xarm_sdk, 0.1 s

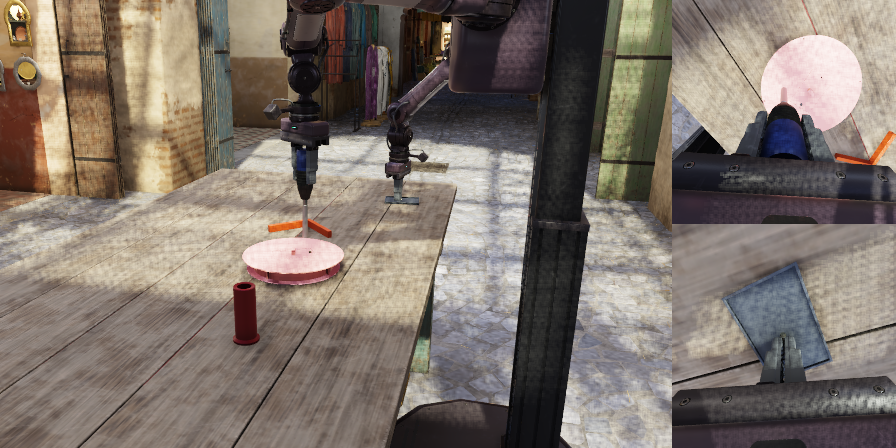R 336 -592 775, 0 0 -100, 20 98 0, 2. L 423 147 996, 1 0 -100, 83 -56 0, 37. Base. Camera 35 1320 1273, 25 -92 -30, -96 -26 1
right.set_servo_cartesian([335.7, -592.4, 775.1, 180.0, 0.0, 168.3])
right.set_gripper_position(14)
left.set_servo_cartesian([423.1, 146.6, 996.5, 179.8, -0.2, 55.6])
left.set_gripper_position(284)
base.move(0.0, 0.0, 0.0)

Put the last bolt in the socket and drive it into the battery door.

right.set_servo_cartesian([334.8, -592.5, 778.3, 180.0, 0.1, 168.3])
right.set_gripper_position(22)
left.set_servo_cartesian([420.8, 135.8, 996.8, 179.9, -0.2, 57.9])
left.set_gripper_position(0)
base.move(0.0, -0.1, 0.0)
